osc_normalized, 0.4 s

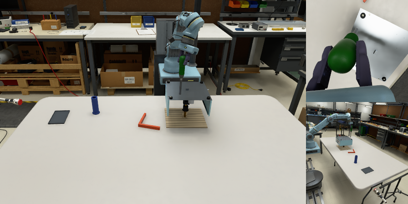R 734 -54 411, 20 -32 -93, -84 -55 0, 34. Base. Camera 1881 -244 811, -87 4 -49, 4 100 1

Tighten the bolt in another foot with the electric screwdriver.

[-0.014, -0.207, 0.008, 0.002, -0.003, -0.092, 0.99, 0.000, 0.000, 0.000]
